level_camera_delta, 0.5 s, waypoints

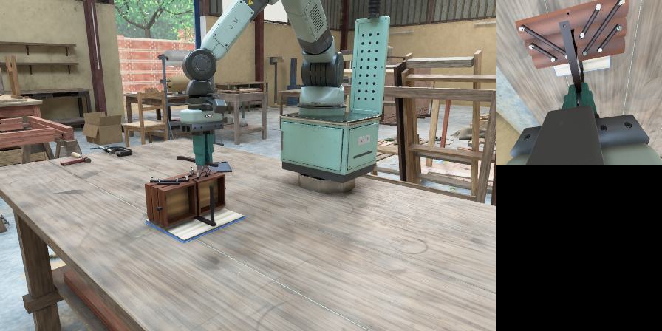R -111 215 865, 2 100 -6, 70 3 71, 11. Camera 389, 0 26 97, 100 1 0

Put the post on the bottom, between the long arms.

R487533516504499500496
